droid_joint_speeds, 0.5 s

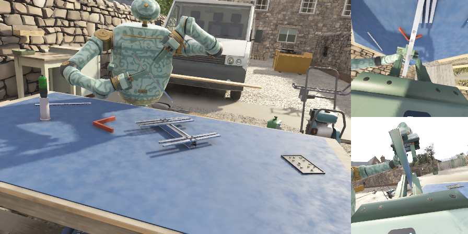R joints 63 37 -67 83 -12 64 -132, 540 -46 268, 1 91 41, 100 -1 -2, 14. L joints 102 25 -70 84 -99 93 122, 543 6 328, -2 -62 -78, 100 -1 -2, 34. Torso joints 258. Base. Camera 1743 -206 457, -92 25 -31, 23 97 9

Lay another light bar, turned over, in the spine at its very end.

[0.00, 0.00, 0.00, 0.00, 0.00, 0.00, 0.00, 1.00, -0.02, -0.31, 0.10, -0.19, 0.03, -0.19, 0.15, 0.69, 0.000, 0.000, 0.000, 0.000]
